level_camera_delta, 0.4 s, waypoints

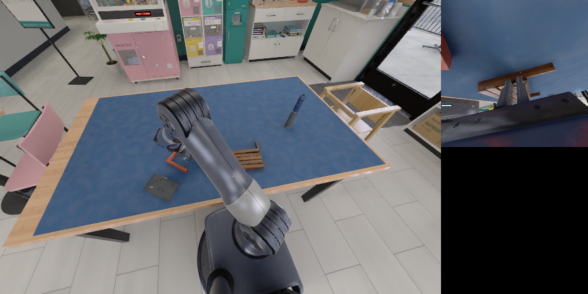R -99 654 428, 65 75 6, -10 1 99, 11. Base. Camera 687, 0 80 60, 100 0 0

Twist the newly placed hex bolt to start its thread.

R501496500500500503500 B500500500
